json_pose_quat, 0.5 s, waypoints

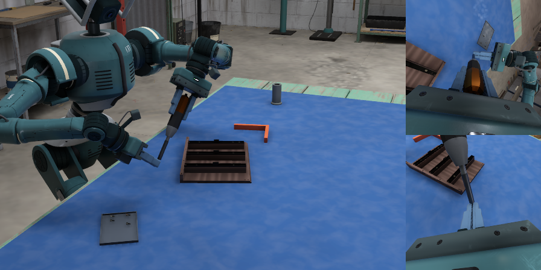R 487 -210 110, 32 69 -65, 95 -26 20, 1. L 491 -106 229, -2 -61 -80, -45 -70 55, 32. Base. Camera 1478 -1224 747, -58 73 -37, 78 62 -1
{"right": {"position": [0.487, -0.210, 0.110], "rotation": [0.175, -0.697, -0.583, -0.379], "gripper": 0.001}, "left": {"position": [0.491, -0.106, 0.229], "rotation": [0.312, 0.921, -0.224, 0.067], "gripper": 0.032}, "base": [0.000, 0.000, 0.000]}

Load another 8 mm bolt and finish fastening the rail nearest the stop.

{"right": {"rotation": [0.176, -0.696, -0.583, -0.380], "gripper": 0.000}, "left": {"rotation": [0.286, 0.837, -0.442, 0.148], "gripper": 0.000}}
